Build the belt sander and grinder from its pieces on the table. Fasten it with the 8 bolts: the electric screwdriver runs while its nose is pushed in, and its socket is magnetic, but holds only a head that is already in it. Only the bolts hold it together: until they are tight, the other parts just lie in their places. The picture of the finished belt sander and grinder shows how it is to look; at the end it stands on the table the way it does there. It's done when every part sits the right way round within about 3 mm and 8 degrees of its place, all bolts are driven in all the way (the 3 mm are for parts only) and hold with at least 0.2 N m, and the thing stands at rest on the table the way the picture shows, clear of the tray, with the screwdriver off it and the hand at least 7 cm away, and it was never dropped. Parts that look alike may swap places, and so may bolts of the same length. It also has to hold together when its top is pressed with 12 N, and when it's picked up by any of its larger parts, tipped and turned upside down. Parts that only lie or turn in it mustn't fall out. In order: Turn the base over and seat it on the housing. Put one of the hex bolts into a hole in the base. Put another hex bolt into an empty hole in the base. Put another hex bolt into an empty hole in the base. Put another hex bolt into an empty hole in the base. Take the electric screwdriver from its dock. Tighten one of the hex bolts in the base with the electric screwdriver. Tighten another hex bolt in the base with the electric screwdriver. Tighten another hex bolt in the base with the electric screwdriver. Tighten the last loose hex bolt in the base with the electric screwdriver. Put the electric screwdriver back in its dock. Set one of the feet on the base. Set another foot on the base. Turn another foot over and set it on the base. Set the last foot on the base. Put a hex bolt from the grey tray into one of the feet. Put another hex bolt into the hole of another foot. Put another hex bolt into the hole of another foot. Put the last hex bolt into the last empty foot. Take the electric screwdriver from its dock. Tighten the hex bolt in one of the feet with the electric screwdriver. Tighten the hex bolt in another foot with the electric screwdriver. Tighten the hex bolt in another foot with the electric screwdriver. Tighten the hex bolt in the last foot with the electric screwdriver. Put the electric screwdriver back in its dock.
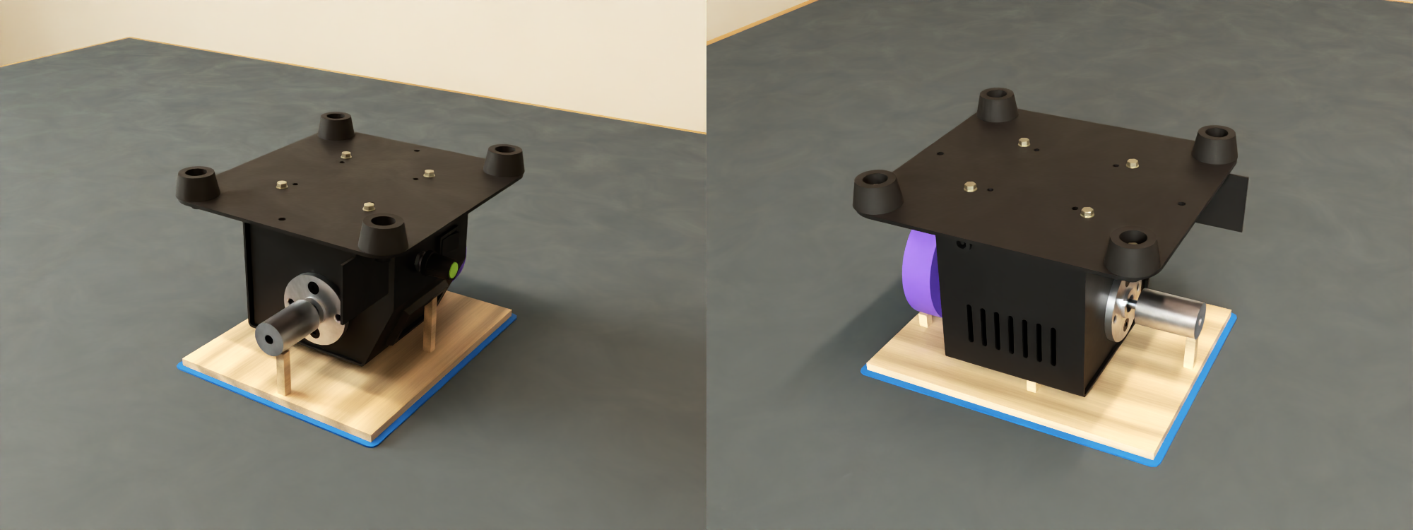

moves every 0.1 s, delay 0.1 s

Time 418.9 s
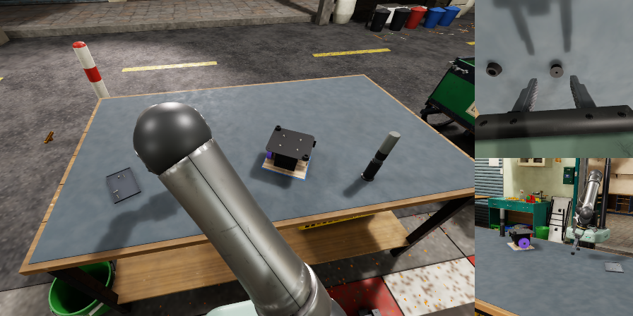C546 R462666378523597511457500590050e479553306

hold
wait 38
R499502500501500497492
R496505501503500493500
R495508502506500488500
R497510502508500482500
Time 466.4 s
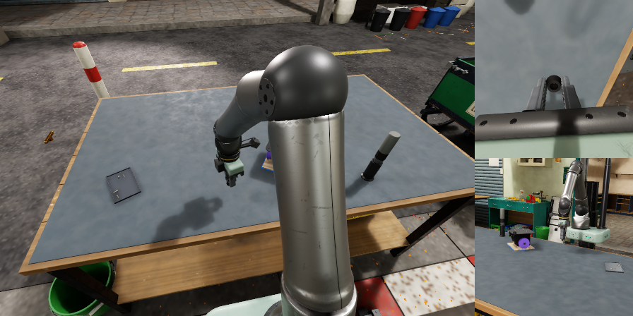C546 R498657374500600501549501413023e522538311

R533486532500481500500
R532485531500478500500e515505509
R532485530501476500500
R531486531501476500500
R531486532500476500500
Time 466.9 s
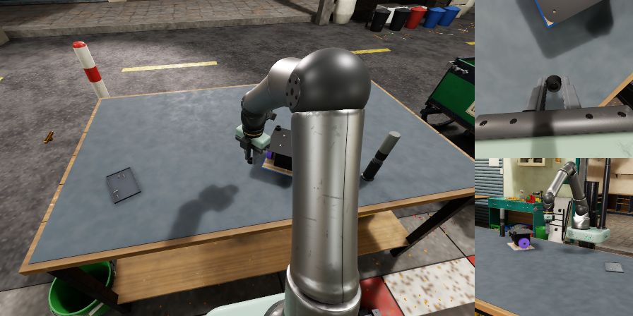C546 R516648392500600501580501440023e532542317

R530490530500478500500
R527495525500483500500
R518503516500491500500
R508509507
R502507502
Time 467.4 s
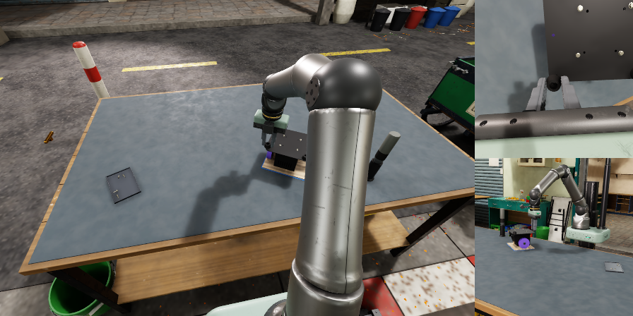C546 R530646405499600501594501466022e539547324

hold
hold
hold
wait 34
R501501499
R501502499
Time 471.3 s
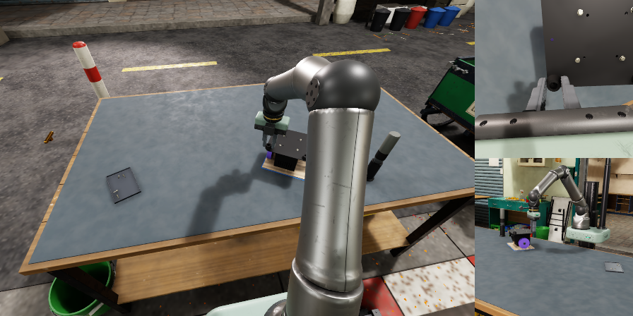C546 R530647405499600501594501466022e539548324

R501502499
R500503500
R500503500
hold
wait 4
Re505501501
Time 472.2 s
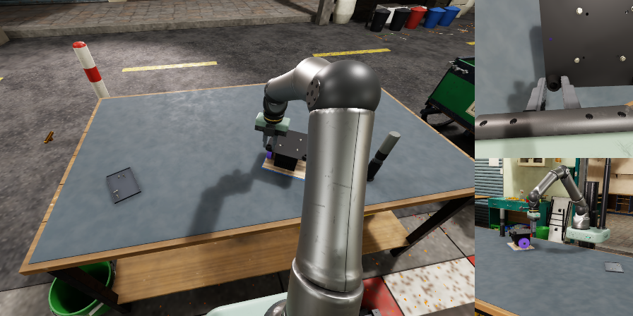C546 R530648405499600501594501466022e539548325

hold
R500502500500500500516
hold
hold
hold
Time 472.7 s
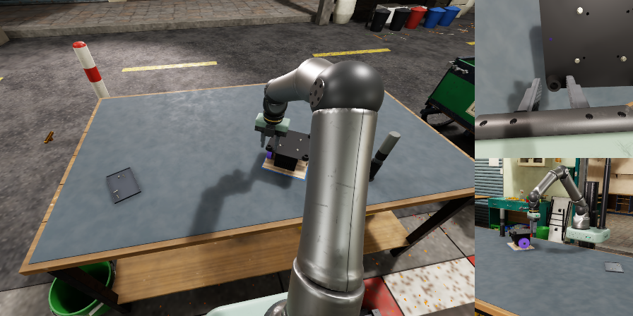C546 R530649405499600501594501466038e540548325

hold
hold
R500500500
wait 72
R500497500
R500492500
R500486500
R500481501
R500482500
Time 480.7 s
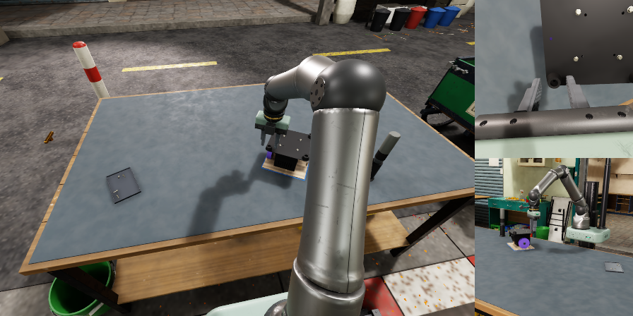C546 R530644405499600501594501466038e540546323

R500487500
R500493500
R500497500
hold
hold
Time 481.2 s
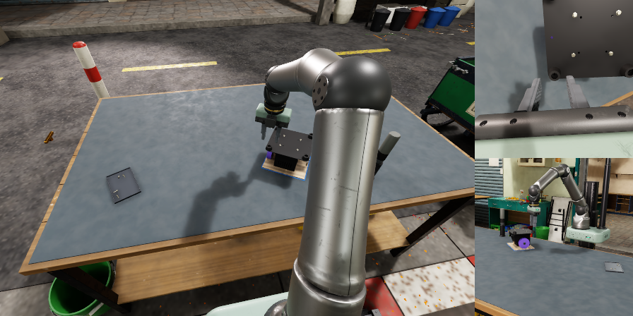C546 R530639405499600501594501466038e540545321

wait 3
B500502500
B500509500
B500522500
R499500500 B500536500
B500547500
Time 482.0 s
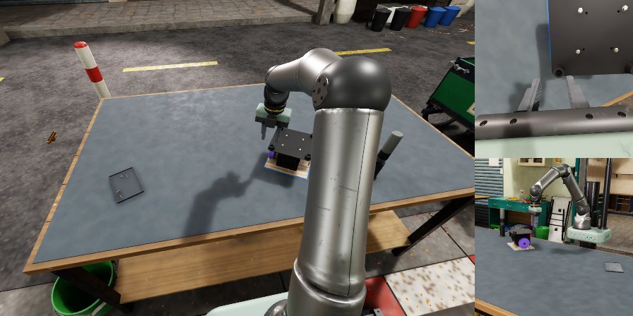C546 R530639405499600501594501466038e537545321

B500555500
B500559500
B500559500
B500556500
B500550500
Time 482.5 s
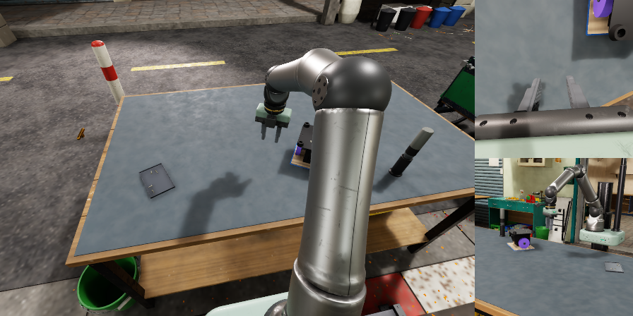C546 R530639405499600501594501466038e537545321

B500540499
B500528499
B500514500
hold
hold
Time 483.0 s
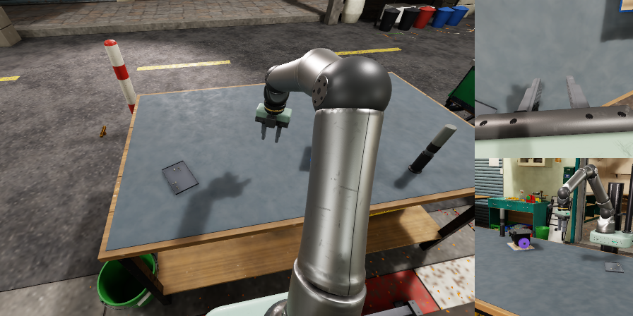C546 R530639405500600501594501466038e540545321

hold
hold
hold
hold
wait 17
R500497500
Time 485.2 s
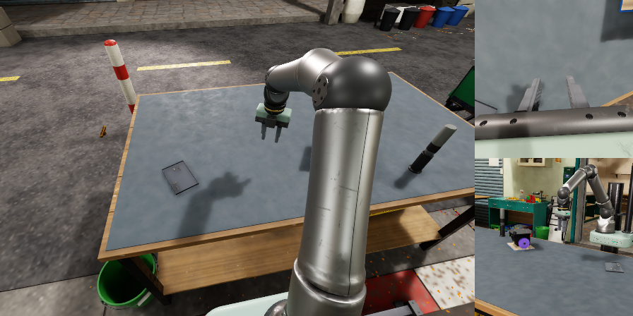C546 R530639405499600501594501466038e540545321

R501489501
R496484500
R481488495500500501500
R466496492499499502482
R457506492499499502500
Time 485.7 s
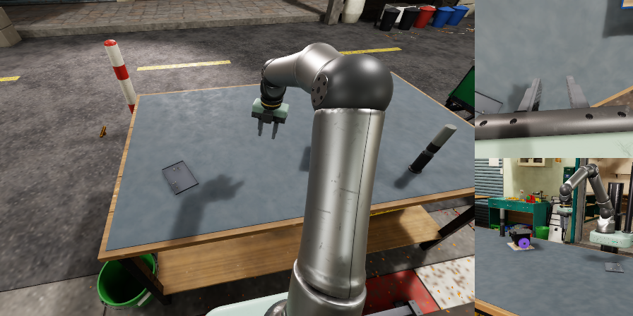C546 R522634403498600501594502467022e537543319

R454514492499501502500
R454517490499503502500
R454517490499504503500
R455518489498505503500
R456518489498508502500
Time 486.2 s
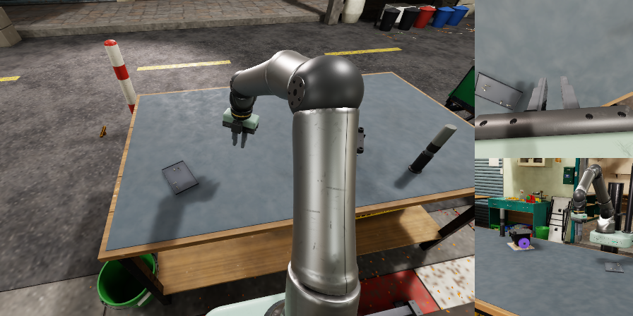C546 R497643398493600498592506461020e529546322

R455519489498510502500
R455518489498512502500
R456518489498514501500
R455517490498515501500
R455518491497517501500
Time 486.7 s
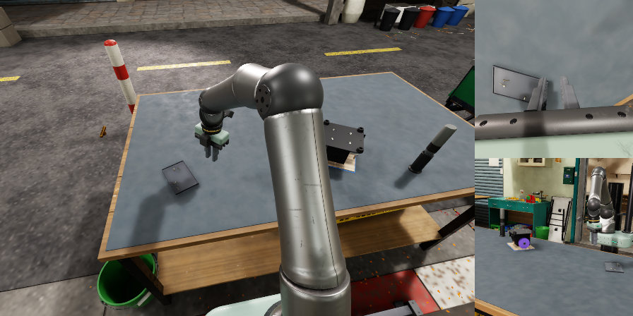C546 R472653392490599496579505440020e517550326

R456518492497517500500
R456519490497517500500
R459520489498516500500e470514502
R463521490499514500500
R469520492499511500500
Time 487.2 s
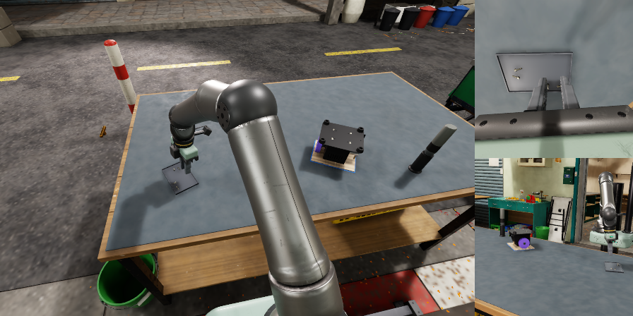C546 R448664386489599495557502418020e501558329

R481518496499506500500
R491514498500502500500
R497506499500501500500
hold
R500500500
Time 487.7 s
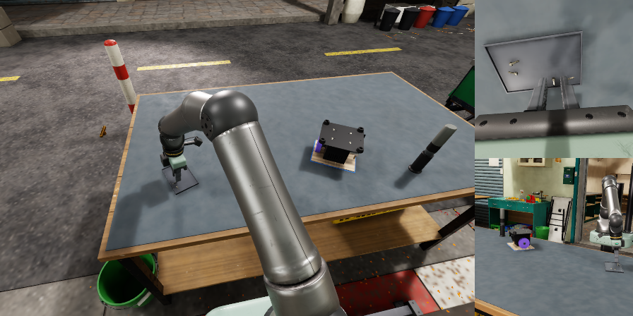C546 R442670385489599494552501414020e496562330

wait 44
R500501500
R500503500500499500500
R500504501
R499504501500499500500
R499504500
R499504500500499500500
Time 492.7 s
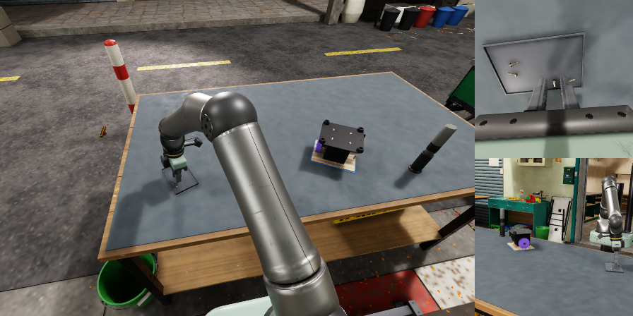C546 R442672385489599494553501415020e496564331

R500504500500499500491
R500505500
R500506500
R500506500
R500505500
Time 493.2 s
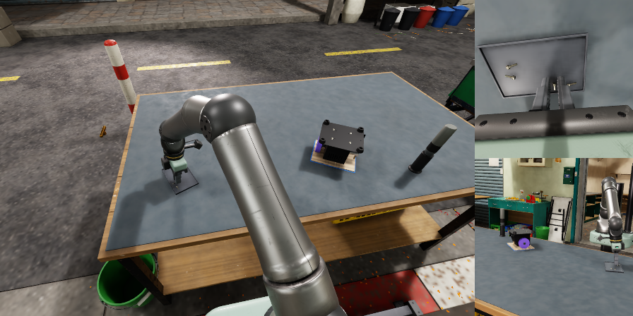C546 R442675385489599494554501416011e496565332

R500504500
R500503500
R500503500
R500503500
hold
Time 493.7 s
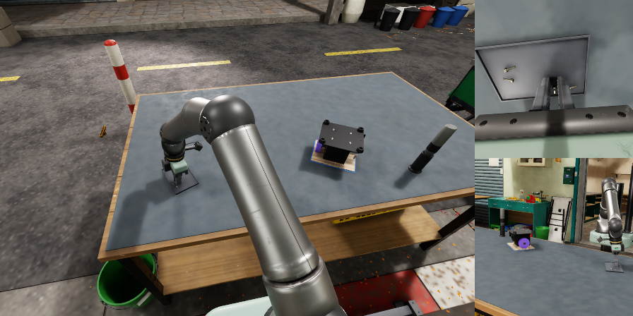C546 R442676385489599494554501416011e495566332

R500502500500500500489
hold
hold
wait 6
Re513503509
hold
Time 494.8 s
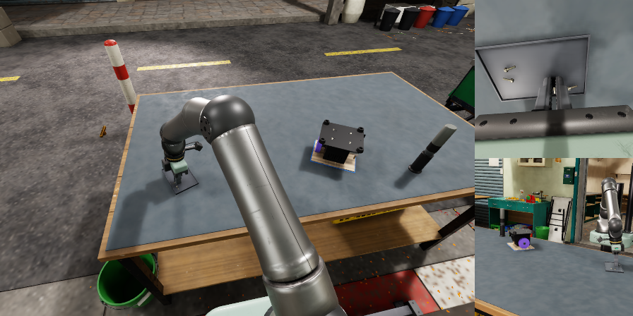C546 R442676385489599494554501416006e498567334

hold
hold
hold
hold
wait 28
R501498500
